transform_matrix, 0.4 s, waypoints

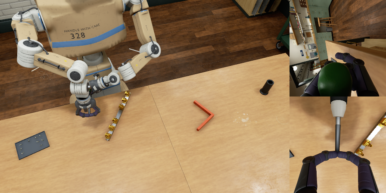R 467 -140 95, 0 0 -100, 26 97 0, 0, tips 0 -7 129, 0 5 130. L 290 -165 67, -21 -88 -43, 11 41 -90, 0, tips 0 2 140, 0 19 71. Base. Camera 1150 -151 1131, -54 24 -81, 40 92 1
right matrix: -0.967 0.255 -0.003 0.467 0.255 0.967 0.002 -0.140 0.004 0.001 -1.000 0.095; gripper: 0.000; thumb: 0.000 -0.007 0.129; index: 0.000 0.005 0.130
left matrix: -0.971 0.106 -0.213 0.290 0.238 0.413 -0.879 -0.165 -0.005 -0.904 -0.427 0.067; gripper: 0.000; thumb: 0.000 0.002 0.140; index: 0.000 0.019 0.071
base: 0.000 0.000 0.000

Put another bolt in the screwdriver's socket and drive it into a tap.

right matrix: -0.967 0.255 -0.003 0.467 0.255 0.967 0.001 -0.139 0.003 0.001 -1.000 0.095; gripper: 0.009; thumb: 0.000 -0.015 0.129; index: 0.000 0.014 0.130
left matrix: -0.970 0.110 -0.216 0.290 0.243 0.418 -0.875 -0.165 -0.006 -0.902 -0.433 0.068; thumb: 0.000 -0.004 0.138; index: -0.001 -0.011 0.020
